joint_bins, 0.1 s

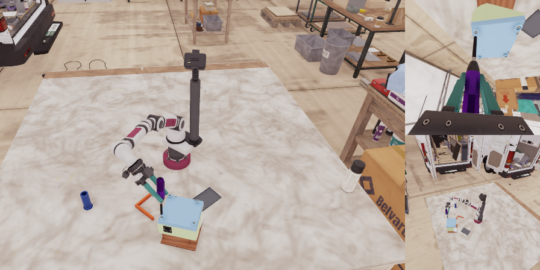R joints -16 50 34 10 109 -116, 476 317 351, -12 70 -71, -99 -17 -1, 30. Camera 1042 869 1292, -65 -43 -63, -57 82 3

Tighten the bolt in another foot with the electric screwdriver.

128 128 128 128 128 128 0
